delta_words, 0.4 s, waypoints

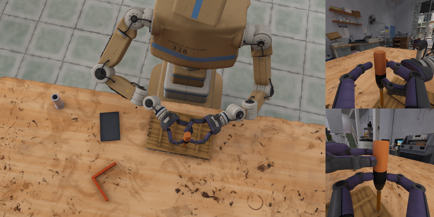R 143 1577 471, 67 3 -74, -74 1 -67, 23, tips 0 -20 130, 0 20 130. L 151 1536 479, -88 0 -47, -47 0 88, 36, tips 0 28 145, 0 -25 145. Base. Camera 1742, 2 93 37, 100 -2 0

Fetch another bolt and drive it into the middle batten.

R right 0 close 14t500514492i500478486 L left 6 down 2 near 2 tipaway 0 open 18t500507501i500489502 B500500500
